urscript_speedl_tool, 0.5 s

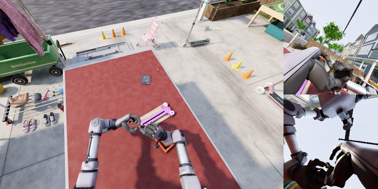R -7 645 195, -86 -18 48, -3 -92 -39, 15, tips 15 25 109, 23 67 110, 5 44 74, -11 40 66, -27 37 60. L -10 651 195, 88 14 -45, -47 37 -80, 4, tips 16 -31 108, 22 -58 109, 5 -44 68, -12 -41 60, -27 -39 54. Base. Head 0 58. Camera 1627, 0 85 53, 100 0 0

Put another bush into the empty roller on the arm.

speedl(in_tool([-0.023, 0.003, -0.063, 0.20, 0.05, 0.05]), a=5) # right
rq_move(213) # right
set_thumb([0.000, 0.000, 0.000]) # right
set_index([0.000, 0.000, 0.000]) # right
set_middle([0.000, 0.000, 0.000]) # right
set_ring([0.000, 0.000, 0.000]) # right
set_little([0.000, 0.000, 0.000]) # right
speedl(in_tool([-0.005, 0.002, -0.047, -0.09, -0.08, 0.00]), a=5) # left
rq_move(253) # left
set_thumb([0.000, 0.000, 0.000]) # left
set_index([0.000, 0.000, 0.000]) # left
set_middle([0.000, 0.000, 0.000]) # left
set_ring([0.000, 0.000, 0.000]) # left
set_little([0.000, 0.000, 0.000]) # left
set_base([0.000, 0.000, 0.000])
set_head([0.00, 0.00])
